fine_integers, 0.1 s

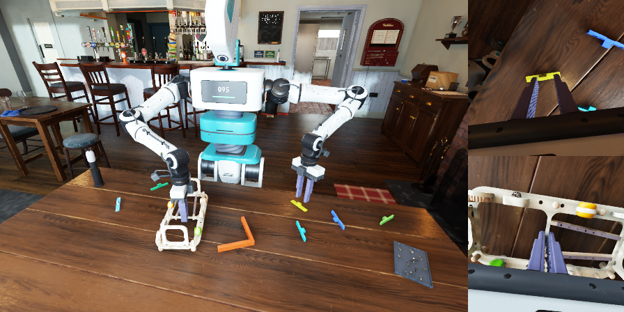R 481 -82 38, 1 0 -100, -98 -19 -1, 5. L 273 378 56, 0 0 -100, 72 70 0, 32. Base. Camera 1105 233 644, -88 -17 -45, -19 98 1
48054,-8249,3821,-24178,20011,-83,539,27313,37790,5551,-12191,-28945,-54,3249,0,0,0

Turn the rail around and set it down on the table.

47115,-7731,5379,-25993,17648,-39,50,27308,37795,5552,-12191,-28947,-56,3249,-18,4,5
